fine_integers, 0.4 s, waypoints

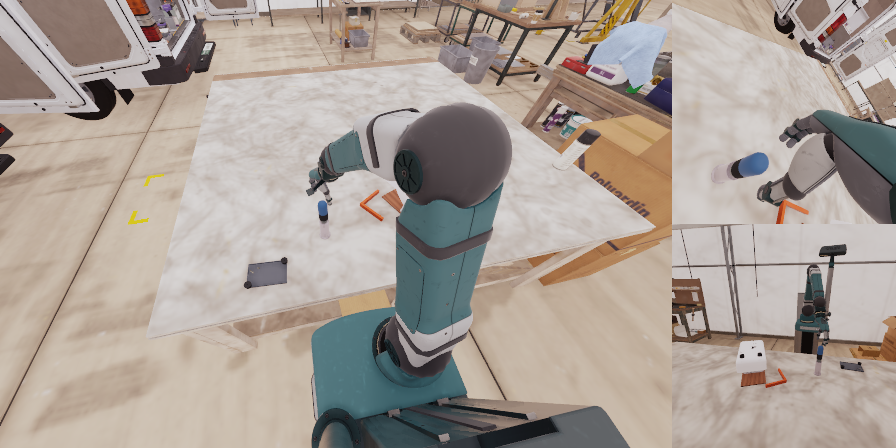R 551 115 243, -1 -14 -99, 92 38 -6, 70, tips 15 4 125, 24 89 126, 6 89 125. Base. Camera 13 161 800, 59 -10 -80, -17 -99 0
55101,11458,24263,17007,25548,-1886,6981,1510,439,12463,2382,8920,12563,641,8919,12536,0,0,0

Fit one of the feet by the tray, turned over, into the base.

55101,11461,24265,17013,25530,-1901,6716,1506,-912,12365,1712,10181,12520,576,4794,9329,-1,3,-1
